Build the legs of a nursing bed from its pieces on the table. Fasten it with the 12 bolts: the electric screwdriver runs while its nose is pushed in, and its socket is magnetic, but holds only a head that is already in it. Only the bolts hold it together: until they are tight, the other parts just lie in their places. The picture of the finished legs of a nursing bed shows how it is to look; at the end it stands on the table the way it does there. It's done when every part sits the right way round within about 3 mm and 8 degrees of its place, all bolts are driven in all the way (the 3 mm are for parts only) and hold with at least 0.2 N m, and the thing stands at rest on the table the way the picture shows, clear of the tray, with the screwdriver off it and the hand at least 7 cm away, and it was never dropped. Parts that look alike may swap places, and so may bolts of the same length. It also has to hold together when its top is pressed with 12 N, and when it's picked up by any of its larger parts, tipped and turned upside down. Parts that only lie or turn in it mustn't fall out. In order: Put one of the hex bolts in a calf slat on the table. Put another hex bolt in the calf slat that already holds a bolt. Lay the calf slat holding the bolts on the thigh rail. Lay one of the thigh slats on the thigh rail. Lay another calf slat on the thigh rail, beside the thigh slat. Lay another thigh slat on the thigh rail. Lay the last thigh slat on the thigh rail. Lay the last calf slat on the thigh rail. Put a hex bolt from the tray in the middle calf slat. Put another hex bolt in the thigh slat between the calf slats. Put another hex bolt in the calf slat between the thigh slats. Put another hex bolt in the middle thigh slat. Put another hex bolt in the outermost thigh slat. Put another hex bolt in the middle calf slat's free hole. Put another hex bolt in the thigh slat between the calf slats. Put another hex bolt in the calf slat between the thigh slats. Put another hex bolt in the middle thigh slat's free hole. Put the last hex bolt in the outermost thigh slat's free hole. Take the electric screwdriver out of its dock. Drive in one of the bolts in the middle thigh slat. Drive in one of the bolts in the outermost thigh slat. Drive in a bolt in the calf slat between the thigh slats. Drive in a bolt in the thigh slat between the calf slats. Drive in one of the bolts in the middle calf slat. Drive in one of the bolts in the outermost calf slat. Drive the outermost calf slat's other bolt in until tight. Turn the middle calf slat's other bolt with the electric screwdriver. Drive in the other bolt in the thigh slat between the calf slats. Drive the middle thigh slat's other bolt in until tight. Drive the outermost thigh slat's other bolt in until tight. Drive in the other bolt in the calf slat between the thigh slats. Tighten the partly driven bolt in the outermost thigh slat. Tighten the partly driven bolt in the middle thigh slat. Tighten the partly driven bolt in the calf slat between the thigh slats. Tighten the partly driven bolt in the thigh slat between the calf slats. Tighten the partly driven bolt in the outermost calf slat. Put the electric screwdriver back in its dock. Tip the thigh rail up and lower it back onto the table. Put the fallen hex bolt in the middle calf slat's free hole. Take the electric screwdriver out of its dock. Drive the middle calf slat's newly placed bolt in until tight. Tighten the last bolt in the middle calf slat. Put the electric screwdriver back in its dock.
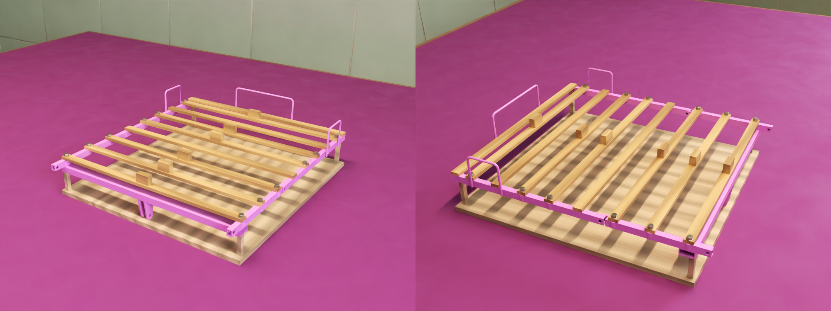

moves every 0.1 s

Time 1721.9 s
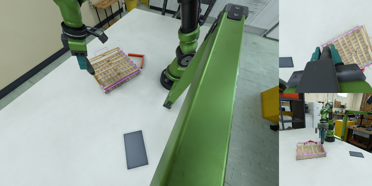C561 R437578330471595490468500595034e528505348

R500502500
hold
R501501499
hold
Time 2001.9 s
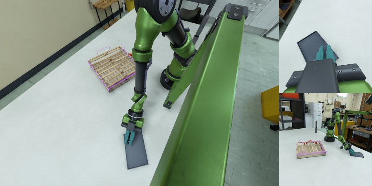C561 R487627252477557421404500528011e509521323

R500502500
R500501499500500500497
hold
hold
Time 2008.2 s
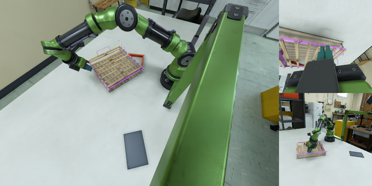C561 R422613357513592538406498535006e489540350

R502511505
R501506502
R500503500
hold
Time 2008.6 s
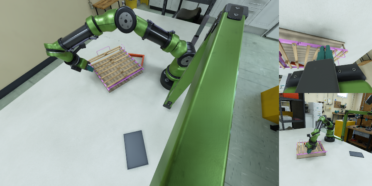C561 R422615357513592538407499536006e488542350

hold
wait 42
R501501501
R501502503500499499500
R502503504
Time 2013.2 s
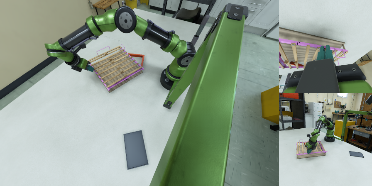C561 R423616358514592538406500535006e488542351

R502503504
R501502502
R500502501
R500503500
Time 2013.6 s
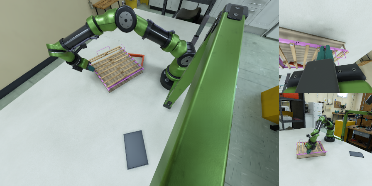C561 R423616359514592538406500535006e488542351

hold
R501503500
hold
hold
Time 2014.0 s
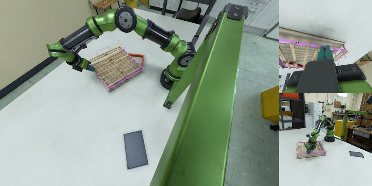C561 R423616359513591538406499535006e488542351

hold
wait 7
R501502501
hold
R501502501500500500500
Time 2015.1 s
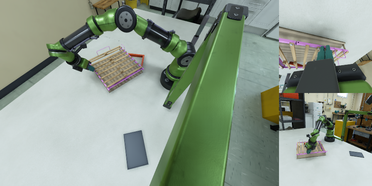C561 R423616359514591538406499535006e488541351

hold
hold
hold
hold
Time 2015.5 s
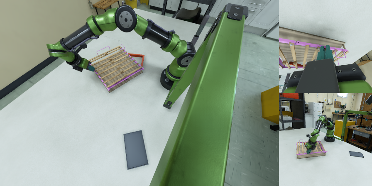C561 R423616359513591538406499535006e488541351

R501503500
hold
hold
hold
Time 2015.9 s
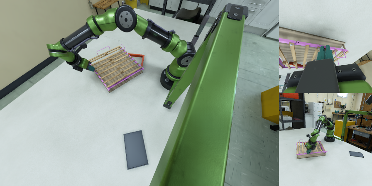C561 R423616359513591539406499535006e489541351

hold
hold
hold
hold
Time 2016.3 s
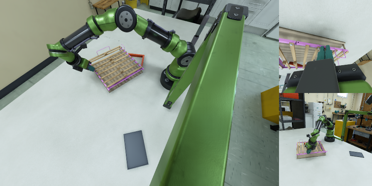C561 R423616359513591539406499535006e489541351

hold
R500502499
hold
hold
